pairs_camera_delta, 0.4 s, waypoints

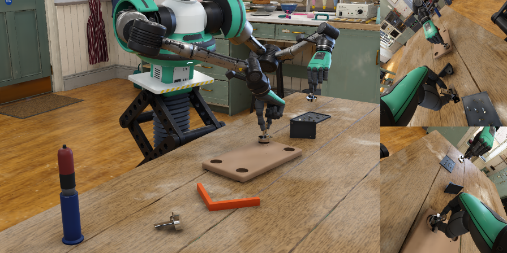R 245 -2 1668, -2 96 26, 69 -18 70, 4, tips 15 33 124, 16 59 125, 7 44 65, -10 42 57, -22 41 52. L 451 -140 1884, 2 95 31, 48 -28 83, 3, tips 15 -34 124, 16 -60 125, 7 -44 66, -10 -42 58, -22 -41 53. Base. Camera 594, -1 -95 -31

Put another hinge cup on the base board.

R: position x=-1 y=+4 z=+2 grip=-4 thumb thumb_x=+1 thumb_y=+7 thumb_z=-2 index index_x=+1 index_y=-6 index_z=-1 middle middle_x=+0 middle_y=+0 middle_z=+0 ring ring_x=-1 ring_y=+0 ring_z=+0 little little_x=+0 little_y=-1 little_z=+0 | L: position x=+0 y=+0 z=+0 rotation rx=+0.1 ry=+0.1 rz=+0.0 grip=-3 thumb thumb_x=+0 thumb_y=-7 thumb_z=-2 index index_x=+1 index_y=+7 index_z=-2 middle middle_x=+0 middle_y=+0 middle_z=+0 ring ring_x=+0 ring_y=+0 ring_z=+0 little little_x=+1 little_y=+0 little_z=+0 | base forward=+0 left=+0 turn_left=+0.0
